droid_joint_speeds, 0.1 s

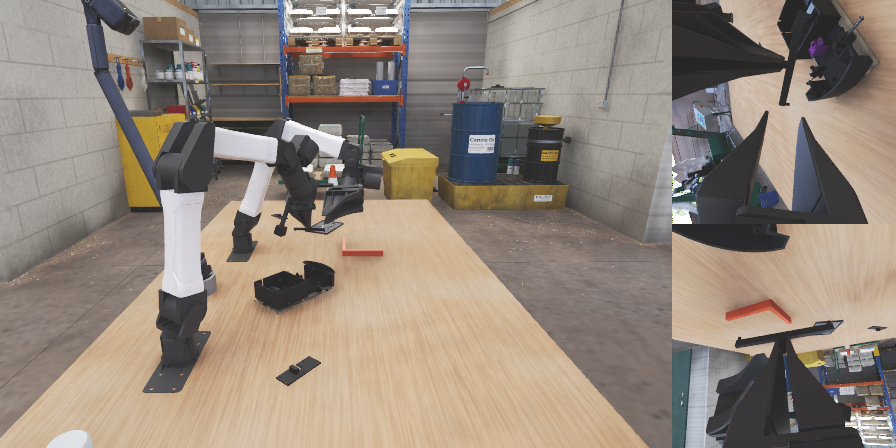R joints 55 7 95 37 79 -16, 294 65 163, 22 64 -74, -96 27 -5, 6. L joints 9 22 86 78 29 -11, 343 108 172, -19 -85 -49, 19 46 -87, 28. Camera 368 -1014 498, 0 96 -30, 100 -1 -1

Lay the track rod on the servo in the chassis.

[0.00, 0.00, 0.00, 0.00, 0.00, 0.00, 0.97, 0.00, 0.01, 0.00, 0.04, 0.00, -0.04, 0.62]
